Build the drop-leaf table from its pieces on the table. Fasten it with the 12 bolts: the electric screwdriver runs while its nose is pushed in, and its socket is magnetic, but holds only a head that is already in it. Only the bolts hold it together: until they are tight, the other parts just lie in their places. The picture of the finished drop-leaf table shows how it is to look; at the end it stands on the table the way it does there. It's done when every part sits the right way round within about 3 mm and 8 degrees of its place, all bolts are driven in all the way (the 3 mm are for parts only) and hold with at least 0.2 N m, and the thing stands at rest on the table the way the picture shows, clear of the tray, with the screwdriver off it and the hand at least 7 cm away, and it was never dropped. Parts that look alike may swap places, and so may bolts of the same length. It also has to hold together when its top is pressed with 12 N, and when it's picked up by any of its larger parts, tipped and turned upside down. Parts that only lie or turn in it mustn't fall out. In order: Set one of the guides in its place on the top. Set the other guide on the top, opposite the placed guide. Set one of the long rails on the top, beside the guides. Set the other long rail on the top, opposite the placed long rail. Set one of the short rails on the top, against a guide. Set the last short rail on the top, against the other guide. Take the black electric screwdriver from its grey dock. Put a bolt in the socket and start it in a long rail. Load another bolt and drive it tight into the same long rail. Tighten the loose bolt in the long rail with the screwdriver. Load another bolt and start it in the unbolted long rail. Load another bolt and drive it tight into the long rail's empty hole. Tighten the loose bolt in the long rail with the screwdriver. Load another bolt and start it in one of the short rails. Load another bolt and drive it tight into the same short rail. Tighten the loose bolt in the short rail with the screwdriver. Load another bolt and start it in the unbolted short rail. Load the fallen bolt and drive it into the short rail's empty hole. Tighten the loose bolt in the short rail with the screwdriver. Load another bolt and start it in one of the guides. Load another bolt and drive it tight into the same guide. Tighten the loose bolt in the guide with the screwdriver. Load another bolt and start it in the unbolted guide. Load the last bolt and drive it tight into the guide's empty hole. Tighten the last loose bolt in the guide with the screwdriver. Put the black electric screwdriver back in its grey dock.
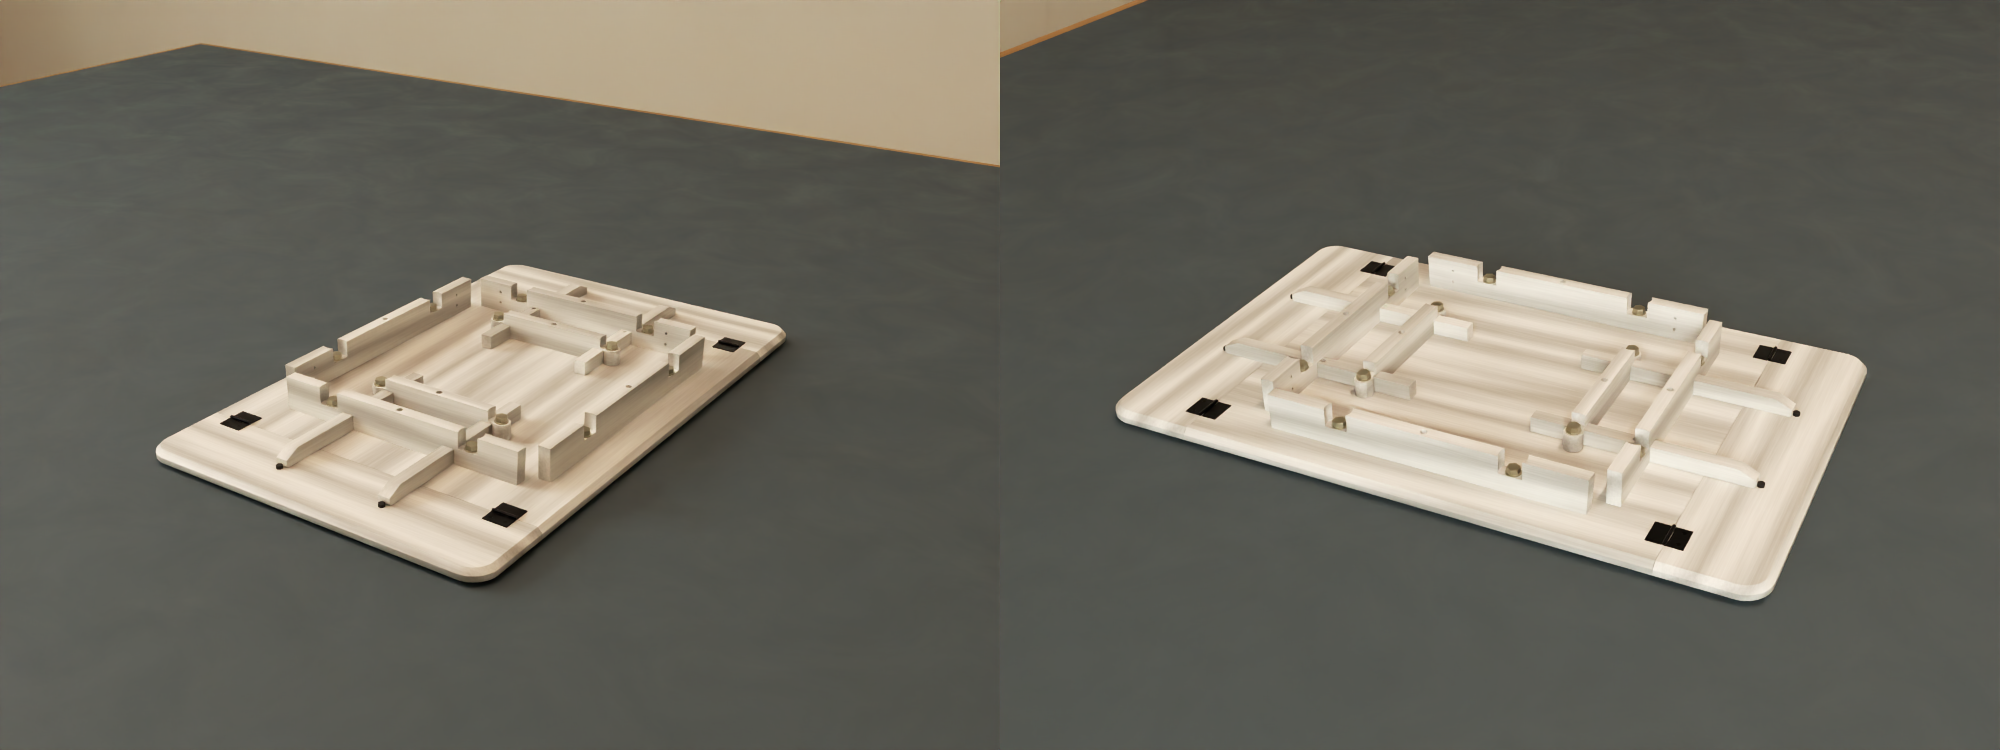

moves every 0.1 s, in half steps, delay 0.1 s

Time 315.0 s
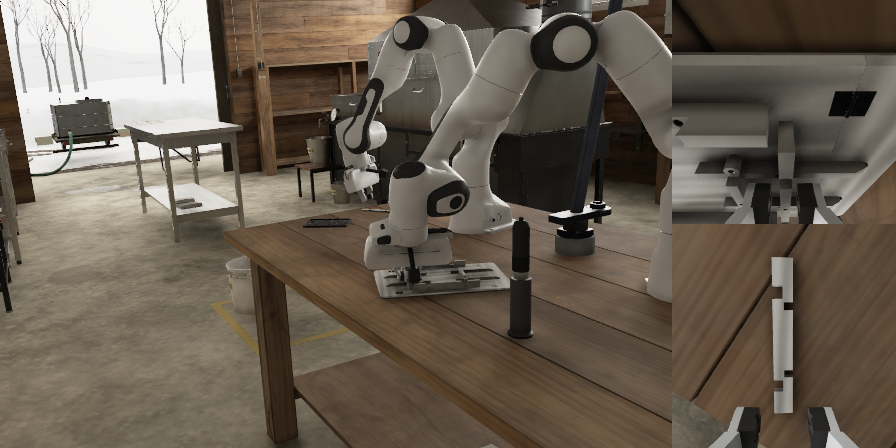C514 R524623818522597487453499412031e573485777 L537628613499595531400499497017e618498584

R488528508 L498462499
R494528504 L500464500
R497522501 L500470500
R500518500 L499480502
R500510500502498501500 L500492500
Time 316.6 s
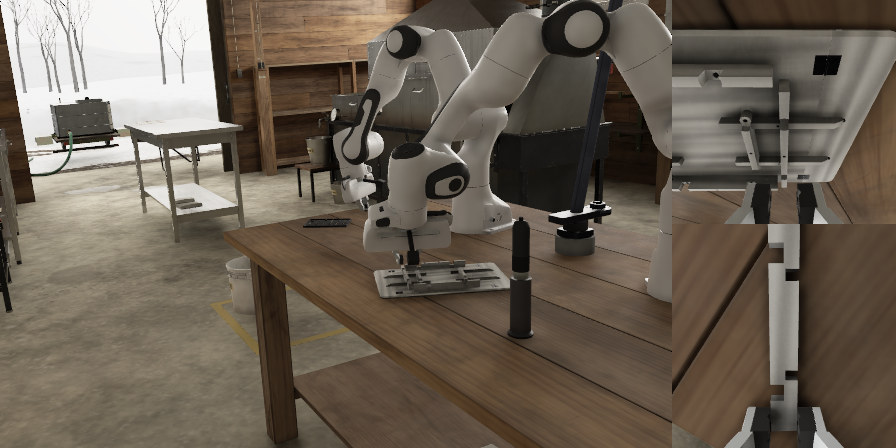C514 R521632820522597487454499411017e568491782 L537618613499595531400500497017e623492584

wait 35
L500498500
R500494500 L503488499501504503500
R500486500 L507476494502510505505
R500474500 L513454488505518510500
R501464498 L519434484506526513500
R500458489499504497500 L521414478508532518500
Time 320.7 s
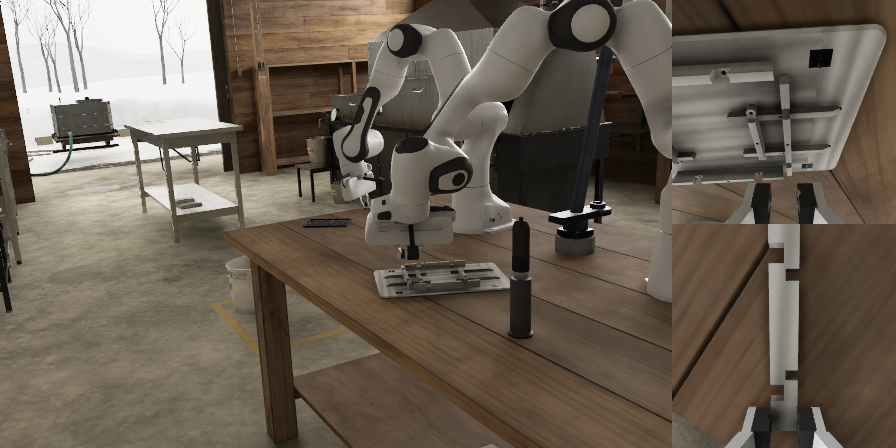C514 R521629820522597487453499411017e569489781 L539613612497594533400496505017e627489582

R503460475498508495500 L524406475508536518500
R504466455498512495500 L527402472508538520500
R505474436496518492500 L529400474508538520500
R507480417495522490500 L529400474507538522500
R511484408496524488500 L529402474507536522500
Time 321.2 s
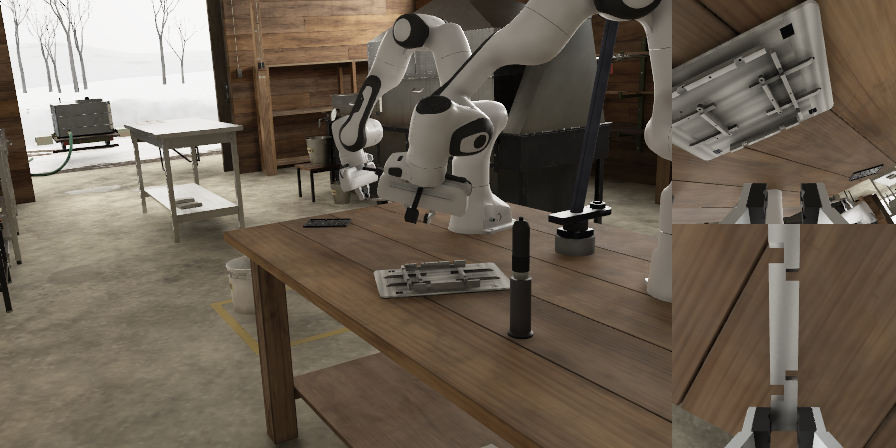C514 R522620811524596484445500416017e572482772 L545589606492591542410476535022e646476577

R510484404496524488500 L525416479508532520500
R510486404494526487500 L519438488506528517500
R508484405494526487500 L510476502504520512500
R509484405495526485500 L501508513502512505500
R509484405495524485500 L497534520
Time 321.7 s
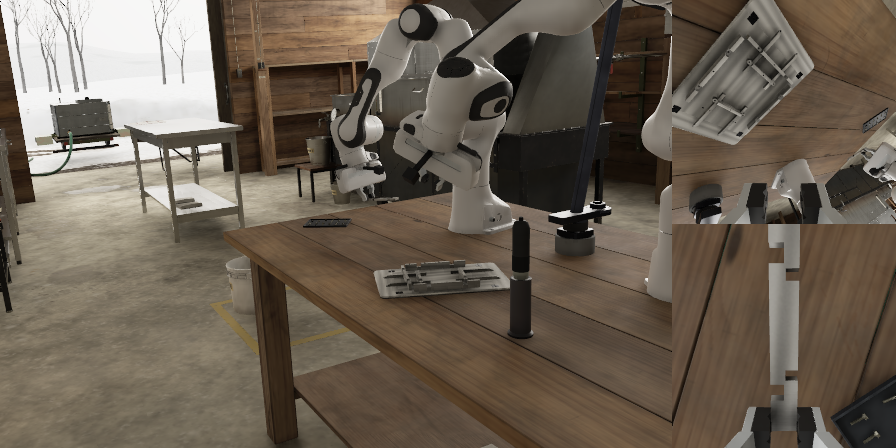C514 R525615785530592474427504432017e574476760 L551570602488586549428458556022e662470577

R510486404495524485500 L494538523500500500500
R512484404495524485500 L497534520
R512482404495524483500 L498522512
R512482404497524484500 L499510504
R512484404497524484500 L499502502
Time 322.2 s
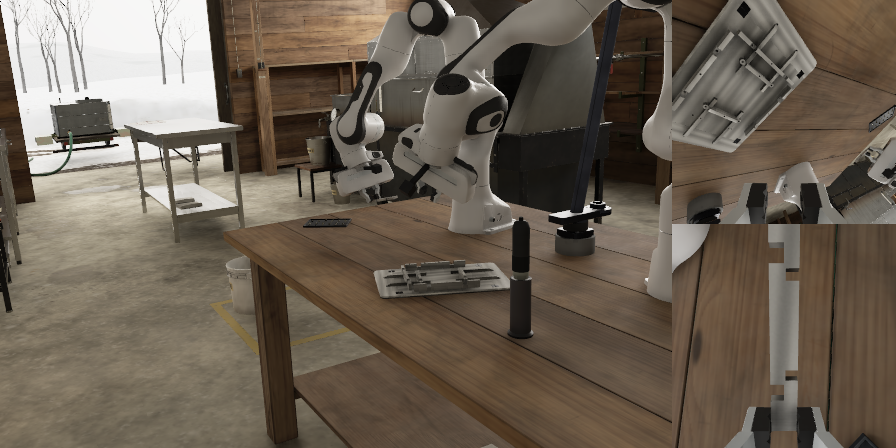C514 R528611760535587464414514450017e577472749 L550578607489586550430458557022e656472577

R515484403495524483500
R515484403496524482500
R515482403496522482500
R515482403496522482500
R515484403496522482500
